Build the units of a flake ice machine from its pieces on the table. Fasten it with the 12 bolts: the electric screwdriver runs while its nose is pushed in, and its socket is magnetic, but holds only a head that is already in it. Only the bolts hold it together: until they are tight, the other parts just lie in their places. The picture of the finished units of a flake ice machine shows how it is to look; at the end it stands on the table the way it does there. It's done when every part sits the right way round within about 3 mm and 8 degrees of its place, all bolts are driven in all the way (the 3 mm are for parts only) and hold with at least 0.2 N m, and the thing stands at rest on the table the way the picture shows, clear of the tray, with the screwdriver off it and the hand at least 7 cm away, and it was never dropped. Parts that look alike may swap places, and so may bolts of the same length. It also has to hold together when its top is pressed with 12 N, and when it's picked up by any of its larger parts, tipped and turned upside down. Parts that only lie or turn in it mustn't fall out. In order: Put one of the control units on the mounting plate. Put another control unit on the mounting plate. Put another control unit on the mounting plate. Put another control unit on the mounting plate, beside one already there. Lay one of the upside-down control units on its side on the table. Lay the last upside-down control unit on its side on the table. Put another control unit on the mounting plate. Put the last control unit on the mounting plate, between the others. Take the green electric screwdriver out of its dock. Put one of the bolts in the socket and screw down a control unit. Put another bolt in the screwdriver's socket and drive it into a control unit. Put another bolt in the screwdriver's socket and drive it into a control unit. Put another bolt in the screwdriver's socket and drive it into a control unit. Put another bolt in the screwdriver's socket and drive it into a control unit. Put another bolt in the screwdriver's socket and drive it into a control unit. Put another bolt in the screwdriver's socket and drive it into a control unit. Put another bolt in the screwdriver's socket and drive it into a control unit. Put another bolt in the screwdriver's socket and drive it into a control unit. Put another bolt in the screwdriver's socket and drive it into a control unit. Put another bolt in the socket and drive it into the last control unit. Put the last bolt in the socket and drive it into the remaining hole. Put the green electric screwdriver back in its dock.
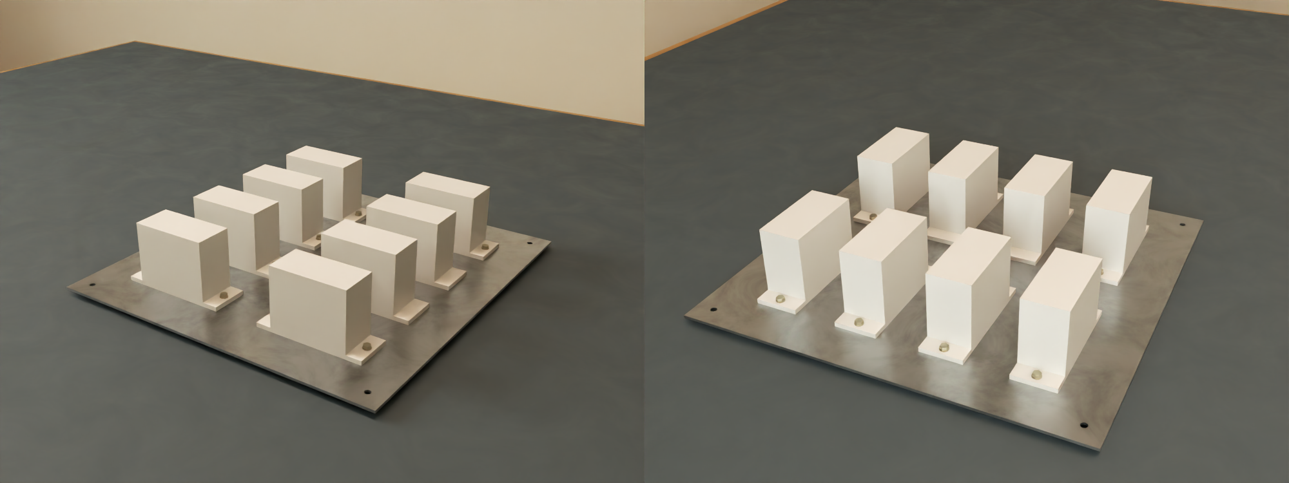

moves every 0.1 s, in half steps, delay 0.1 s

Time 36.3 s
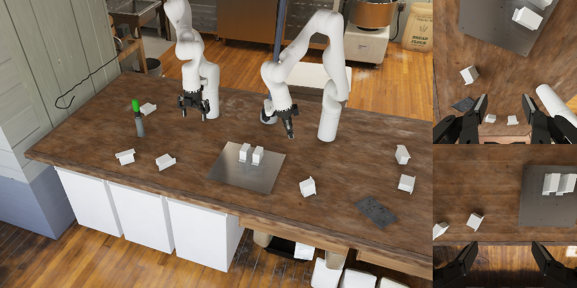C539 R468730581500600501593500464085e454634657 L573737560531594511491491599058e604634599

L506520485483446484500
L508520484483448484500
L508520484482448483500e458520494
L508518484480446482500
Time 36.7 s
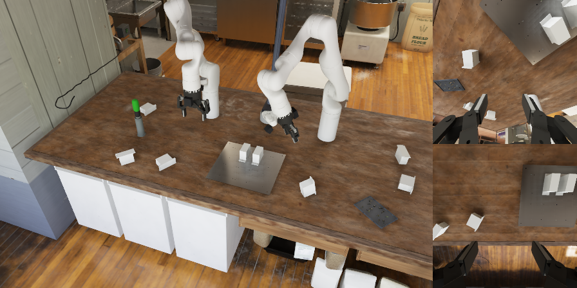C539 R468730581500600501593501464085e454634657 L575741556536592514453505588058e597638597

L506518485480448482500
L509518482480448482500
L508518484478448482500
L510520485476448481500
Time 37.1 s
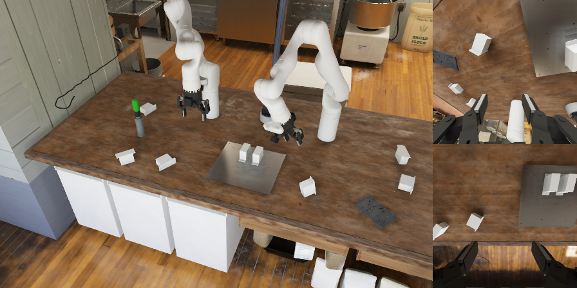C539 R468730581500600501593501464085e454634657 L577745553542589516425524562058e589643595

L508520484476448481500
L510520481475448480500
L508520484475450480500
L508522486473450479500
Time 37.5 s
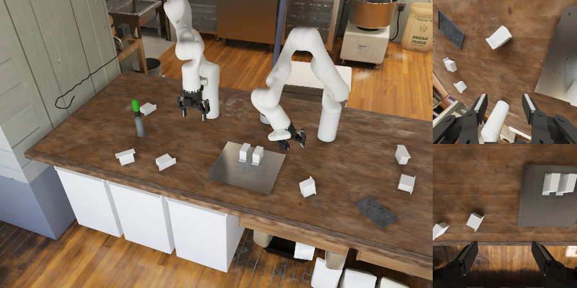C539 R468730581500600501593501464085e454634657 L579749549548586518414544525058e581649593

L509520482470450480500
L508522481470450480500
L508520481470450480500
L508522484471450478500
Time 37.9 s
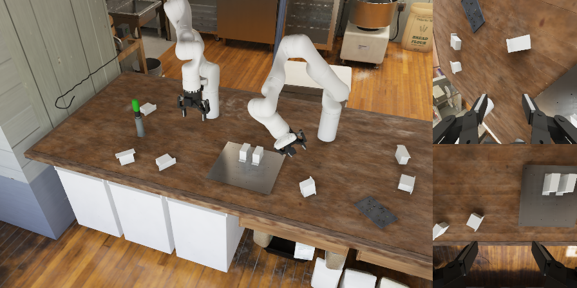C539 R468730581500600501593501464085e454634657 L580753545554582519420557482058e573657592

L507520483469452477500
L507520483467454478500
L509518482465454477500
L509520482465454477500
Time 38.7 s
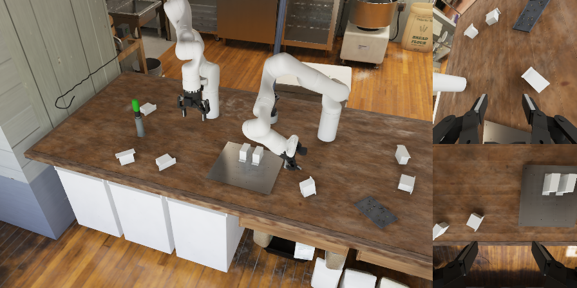C539 R468730581500600501593500464085e454634657 L584761539566572522476548415058e558677588

L510522481463458476500
L510524481462460478500
L515526476462460478500
L516530474463464476500
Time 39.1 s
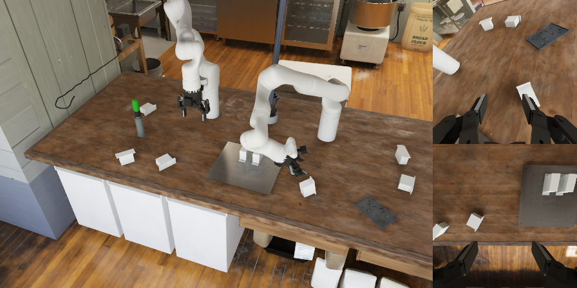C539 R468730581500600501593501464085e454634657 L586765535571567523510523403058e553689585

L515534472470470480500
L512536473476478485500
L511528474486486492500
L508522481493494496500
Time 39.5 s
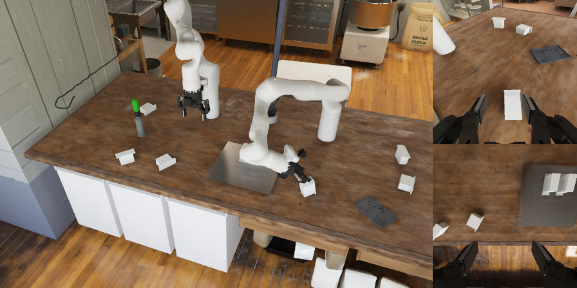C539 R468730581500600501593500464085e454634657 L589772529574562525531501405058e552700580

L506510489
L499504497
hold
hold
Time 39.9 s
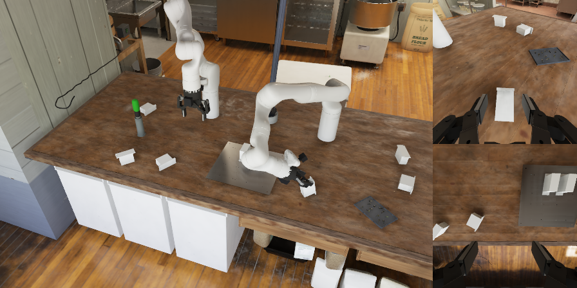C539 R468730581500600501593500464085e454634657 L590774527575562525532499405058e552702579

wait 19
L500502500
L502510501500502500500
L502520501500504500500
L502528501502506501500
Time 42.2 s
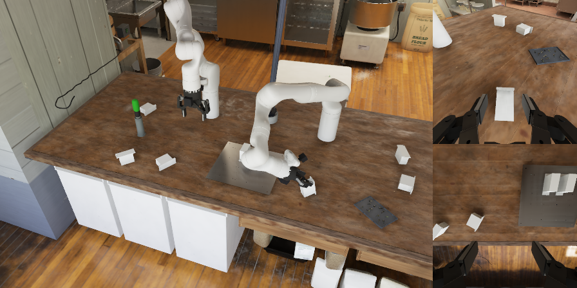C539 R468730581500600501593500464085e454634657 L590775527575562524532499405058e551702579

L504532500500506500500
L504530500
L504530502
L504526500
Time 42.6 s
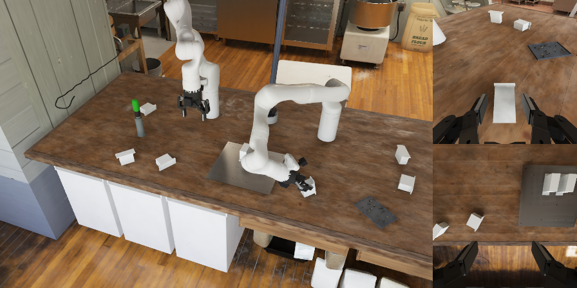C539 R468730581500600501593500464085e454634657 L591782527575562522529499404058e550705580

L506528501
L504522500
L502516501
L500510500
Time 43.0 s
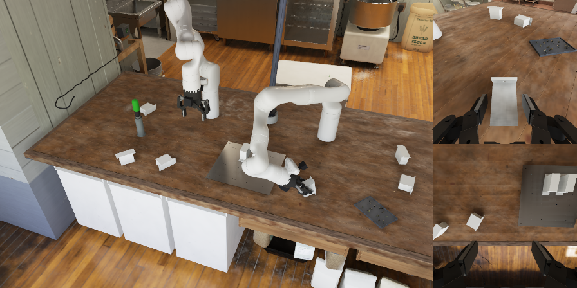C539 R468730581500600501593500464085e454634657 L592787528575562522529499404058e550708579

hold
hold
L500500500500500500460
L500498500500500500460
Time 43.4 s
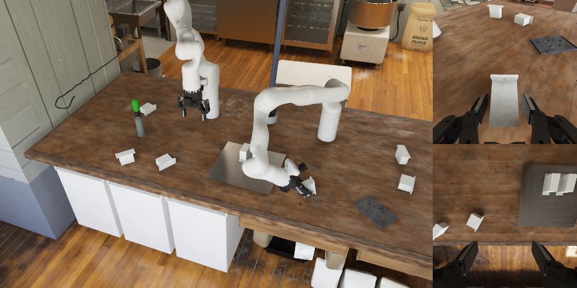C539 R468730581500600501593500464085e454634657 L592788528575562522529499404058e550708579

L500498500500500500460
L500500500499500502460
L500500500499500502490
L500500500500500500490
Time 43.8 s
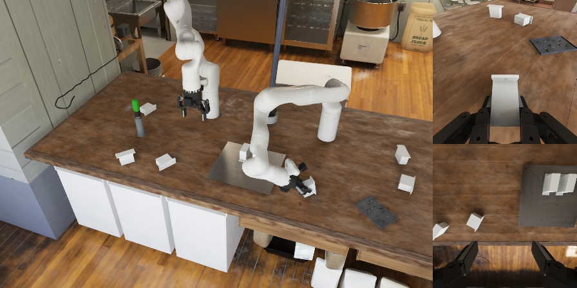C539 R468730581500600501593500464085e454634657 L592788528575562522529499404032e550708580

L500502500500500500490
hold
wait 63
L500500500
R493508501500502500500 L500488500
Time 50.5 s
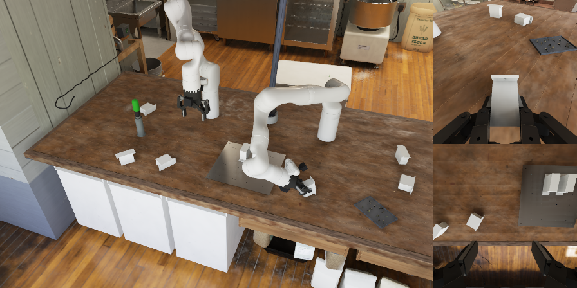C539 R468730581500600501593500464085e454634657 L592788528575562522529499404032e550708580

R481522501498506499500 L500472500
R469540504496518495500 L501442498
R460552506493534492500 L500420500
R456554506490550488500 L495406504
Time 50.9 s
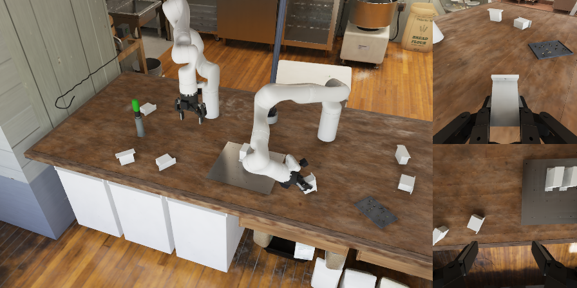C539 R463737581503600499588497452085e452634658 L592777528575563521529499404032e551701581

R459548505487558486500 L485406510503500499500
R463544505488562484500 L466424518509510505500
R466542505490562481500 L447452524517524511500
R463542505491562479500 L440478527526538516500
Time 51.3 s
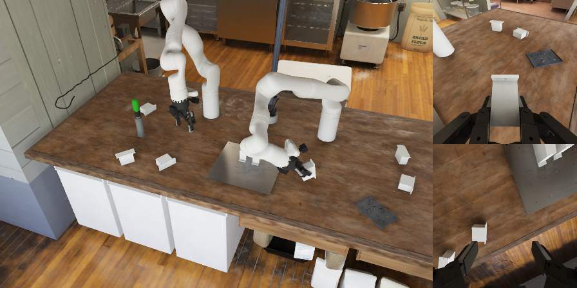C539 R455748583511599488559484421085e449633663 L585762531573565519521505402032e552690586

R463542505492562477500 L448494525531546519500
R464542504493562476500 L455500521532550521500e502454544
R464544504493560474500 L458502519532552521500
R466542505494558472500 L462502516531554519500
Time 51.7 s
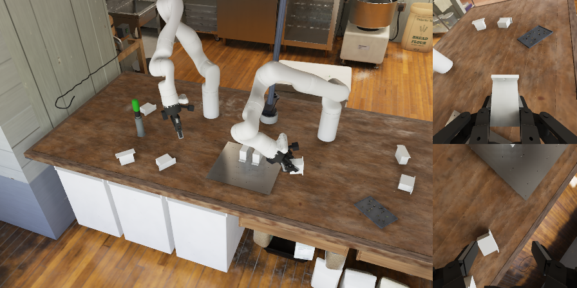C539 R448757584520595477516474405085e443635667 L575762535569572510484528405032e552681595

R465544506497558471500 L467500514529556518500
R464542504498558470500 L467500514527556517500
R465544502499556468500 L469500515526556514500
R464544504500556466500 L470500514526558511500
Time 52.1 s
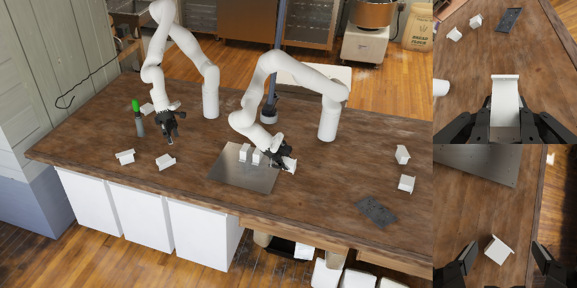C539 R442766585528590466470474408085e433640669 L569762538562578499445542428032e556671601

R465544506503556465500 L467500514526560511500
R464544508503554465500 L466500516524560510500
R462544507504550463500 L469500515521558507500
R460546506503540468500 L466500516520560506500
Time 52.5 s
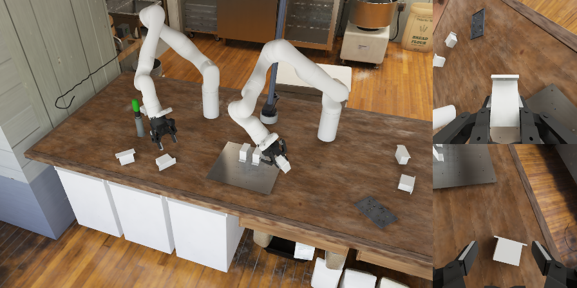C539 R435775587535583456432490427085e419649672 L562763541554583488419548466032e561662607

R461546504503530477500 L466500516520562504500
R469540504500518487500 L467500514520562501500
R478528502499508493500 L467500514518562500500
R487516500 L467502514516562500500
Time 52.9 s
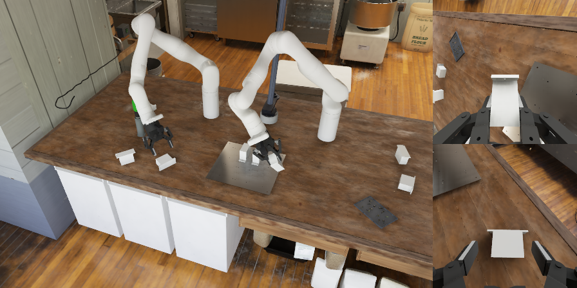C539 R429783588538579451421500438085e409658674 L555763544545586478413548512032e566655611

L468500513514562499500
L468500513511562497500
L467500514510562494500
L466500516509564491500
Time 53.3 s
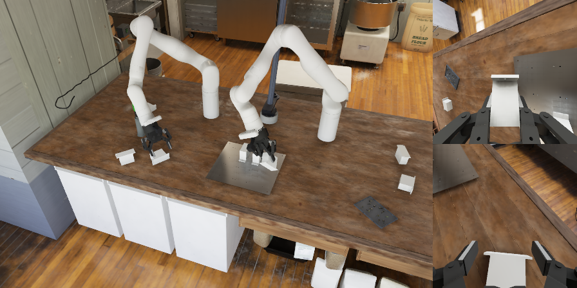C539 R428784588538579451421500438085e408659674 L548764547535588468430548553032e571650614

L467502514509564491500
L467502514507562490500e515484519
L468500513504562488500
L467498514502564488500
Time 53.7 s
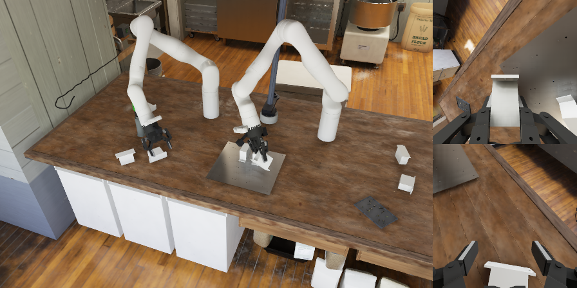C539 R428784588538579451422499438085e408659674 L541764551525587458465548580032e574646617

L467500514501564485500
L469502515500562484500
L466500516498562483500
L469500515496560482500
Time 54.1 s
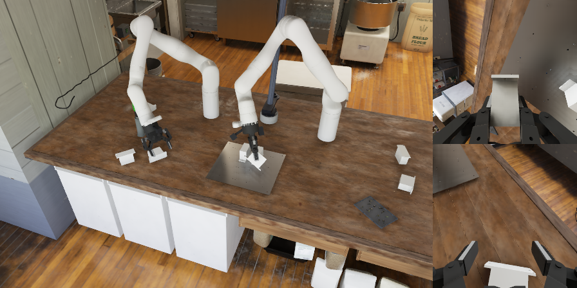C539 R428784588538579451422499438085e408659674 L535764554514585449510550586032e577644620

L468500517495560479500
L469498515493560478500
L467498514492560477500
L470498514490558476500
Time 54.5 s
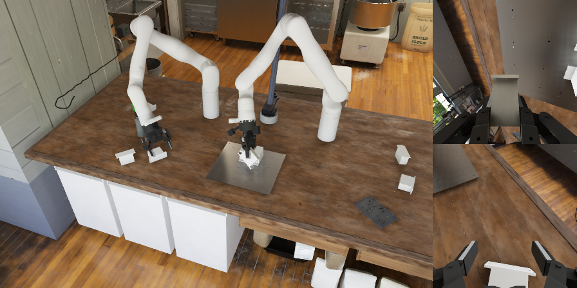C539 R428784588538579451422499438085e408659674 L528765557503581442553548570032e578643623

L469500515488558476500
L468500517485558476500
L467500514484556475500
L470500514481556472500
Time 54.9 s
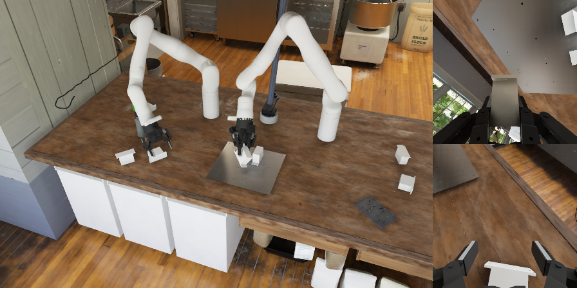C539 R428784588538579451422499438085e408659674 L522765561491576435584541536032e577643626

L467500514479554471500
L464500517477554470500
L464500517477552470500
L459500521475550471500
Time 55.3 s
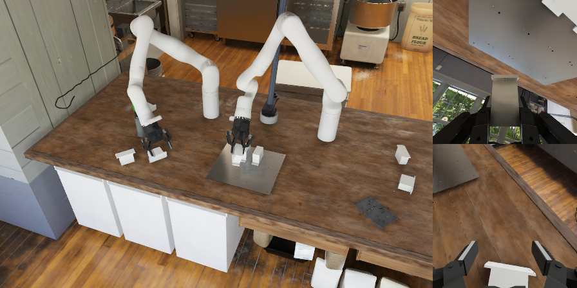C539 R428784588538579451422499438085e408659674 L515765564480568430597523495032e574646631

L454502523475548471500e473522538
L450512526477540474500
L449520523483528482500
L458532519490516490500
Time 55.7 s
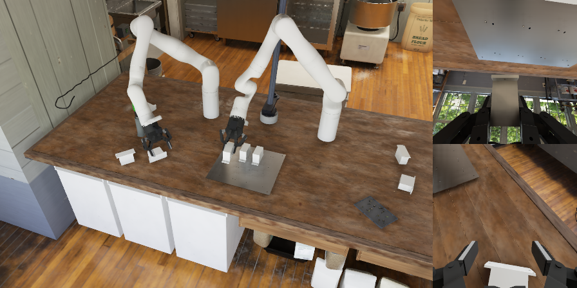C539 R428784588538579451422499438085e408659674 L505768569472561426594502466032e568651638

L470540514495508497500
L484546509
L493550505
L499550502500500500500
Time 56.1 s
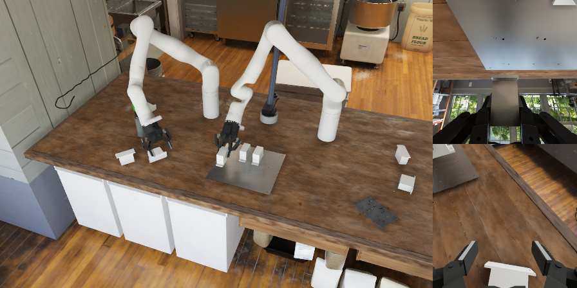C539 R428784588538579451422499438085e408659674 L501777571470560426593500462032e560659640

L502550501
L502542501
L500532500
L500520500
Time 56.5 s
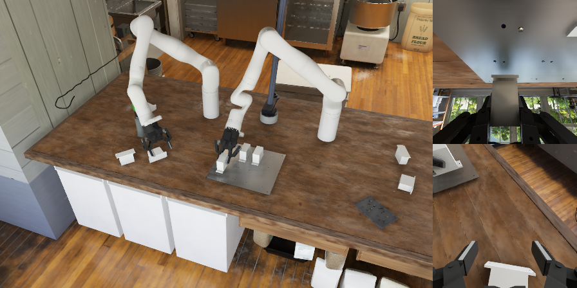C539 R428784588538579451422499438085e408659674 L501786571470560426593499462032e555666641

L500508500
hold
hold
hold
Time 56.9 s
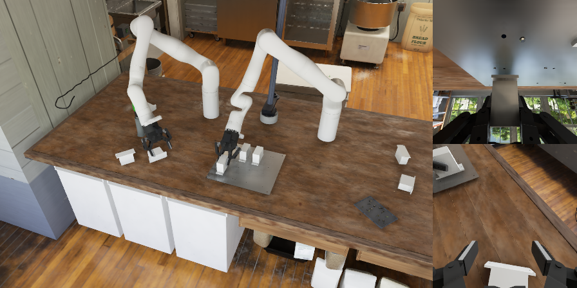C539 R428784588538579451422499438085e408659674 L501787571470560426593499462032e554667641

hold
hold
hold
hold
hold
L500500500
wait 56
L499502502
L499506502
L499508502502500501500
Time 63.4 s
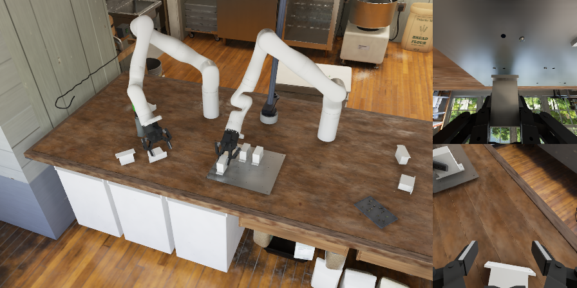C539 R428784588538579451422499438085e408659674 L501787571470560426593499462032e554667641

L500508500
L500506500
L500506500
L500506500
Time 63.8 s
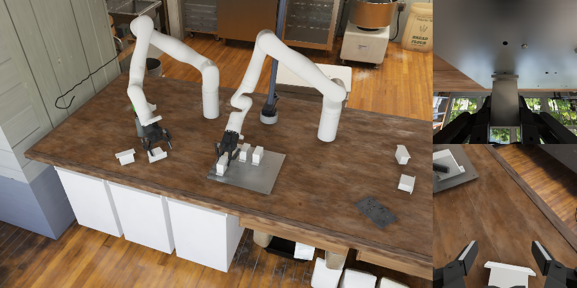C539 R428784588538579451422499438085e408659674 L501789571470561426593500462032e553668641

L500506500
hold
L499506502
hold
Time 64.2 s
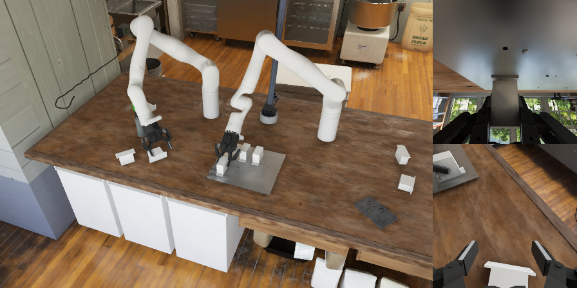C539 R428784588538579451422499438085e408659674 L501790571470561426593500462032e553669641

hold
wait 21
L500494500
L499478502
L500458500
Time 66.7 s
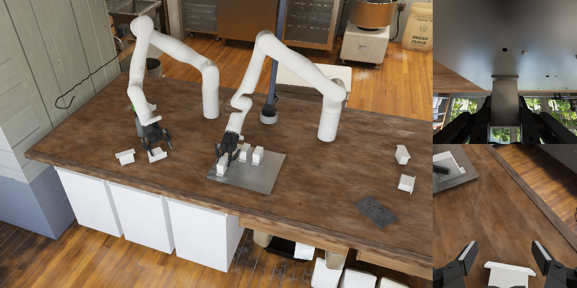C539 R428784588538579451422499438085e408659674 L501789571470561426593500462032e554668641

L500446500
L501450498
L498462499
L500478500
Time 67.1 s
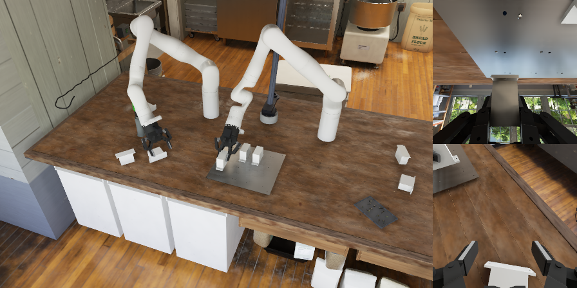C539 R428784588538579451422499438085e408659674 L501779571470561427593500462032e559660640

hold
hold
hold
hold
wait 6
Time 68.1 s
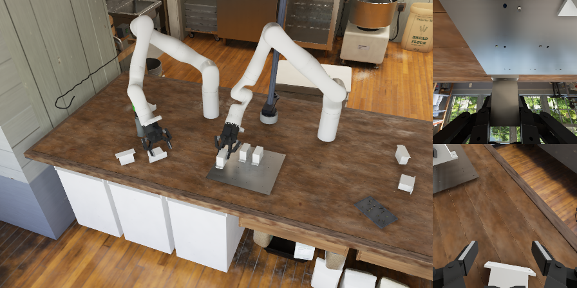C539 R428784588538579451422499438085e408659674 L501778571470561426593500462032e560659640

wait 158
R500498500
R500486500 L498508499
R499470502 L498522499498500499500
R493458505 L500534500e476532515
R489456512502502501500 L501540503
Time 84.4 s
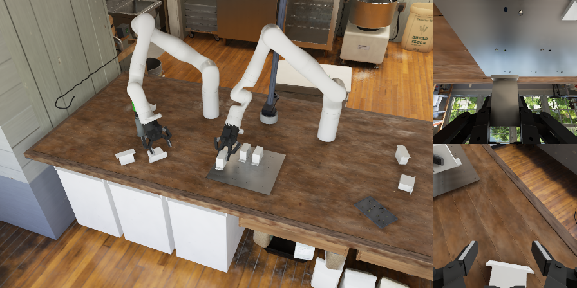C539 R428779588538579451422499438085e411655676 L501782571471560426593499463032e557663641

R489468512506510497500 L499534502
R493484510510518490500 L503526499
R494498506514524487500 L500512500
R494500503516528486500e524484476
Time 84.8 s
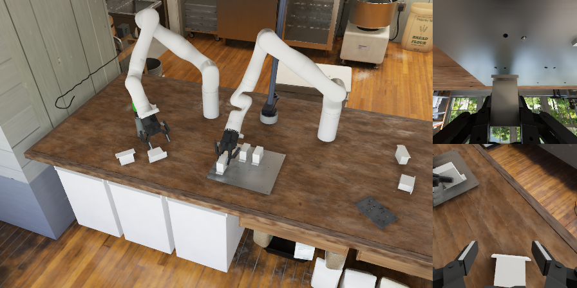C539 R426775590536580452415508448085e416651676 L501788571470560426593499462032e554667642

R498500504516530486500
R498500504516532486500
R500502504516532486500
R498500504516532486500
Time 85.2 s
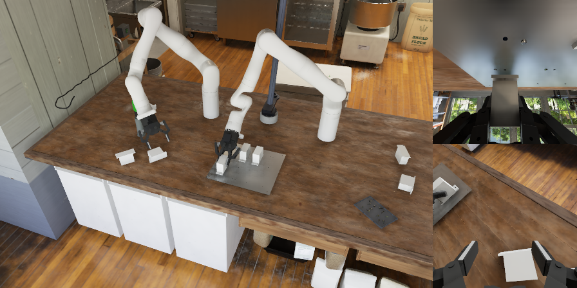C539 R426774591534582454407522470085e421648671 L501788571470560426593499462032e554667642

R497502505516532486500
R495502504516532486500
R496502503516532486500
R496502503516532488500
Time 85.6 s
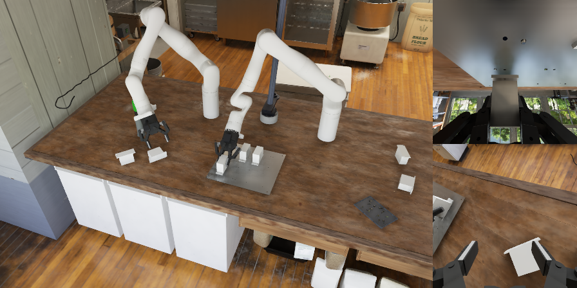C539 R426774591532584456406534496085e424646668 L501788571470560426593499462032e554667642

R495502504516532488500 L500500500
R495502504516532488500
R496502503516532488500
R496502503516532488500
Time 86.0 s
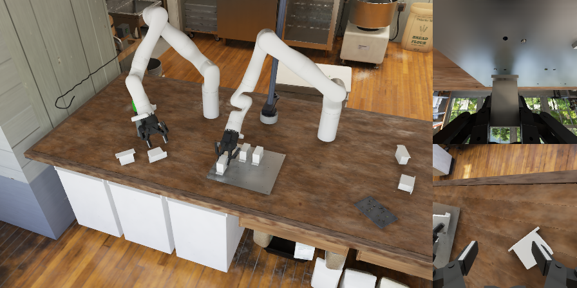C539 R425775592530586458412541522085e428644664 L501788571470560426593499462032e554667642

R495504504516534488500
R496502503515534490500
R498504504515532490500
R495504504515532490500
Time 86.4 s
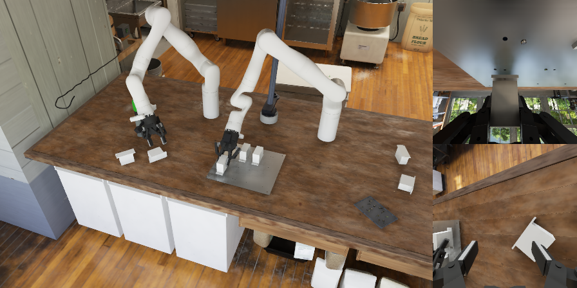C539 R424775592527588461424545546085e432643660 L501788571470560426593499462032e554667642

R495504504515534490500
R496502503515534490500
R497504505515534490500
R495504504513534489500
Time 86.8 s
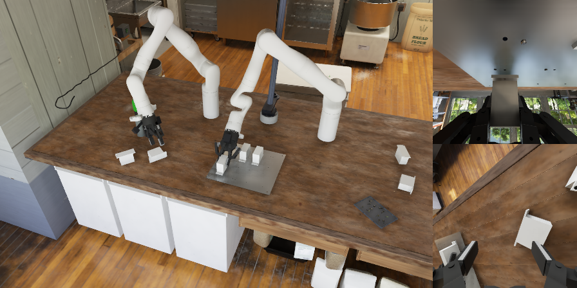C539 R423776593525590463442544568085e435643657 L501788571470560426593499462032e554667642

R498504504512534490500
R497504505514534491500
R497504505514534491500
R494504506514534491500
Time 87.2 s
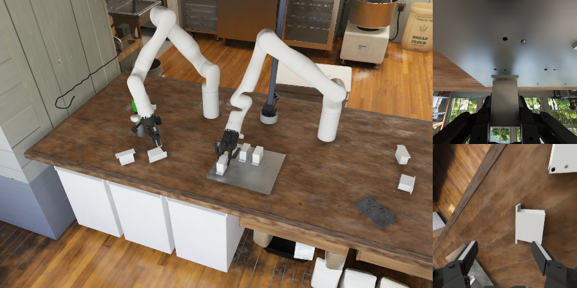C539 R422776593523591466464541584085e438642653 L501788571470560426593499462032e554667642

R497506505512534490500
R498504504512536490500
R497506505512536490500
R498504504512534490500
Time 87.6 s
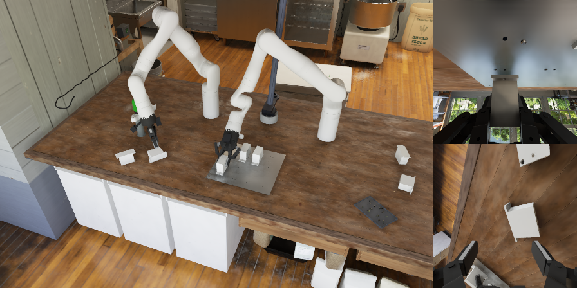C539 R422777594521592468490535593085e441642650 L501788571470560426593499462032e554667642

R496506507514534491500
R497506505513536493500
R495506504511536492500
R495504504511536492500
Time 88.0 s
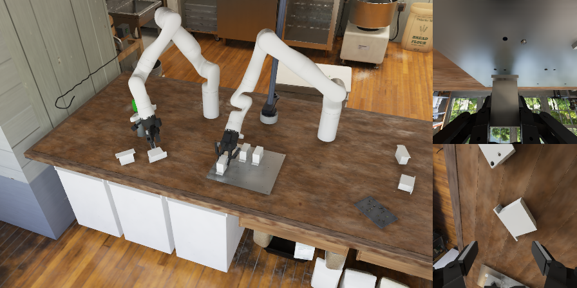C539 R421779594518594471517526595085e444642647 L501788571470560426593499462032e554667642

R493504505511536492500
R495504504511536492500
R495504504510536494500
R495504504510534494500
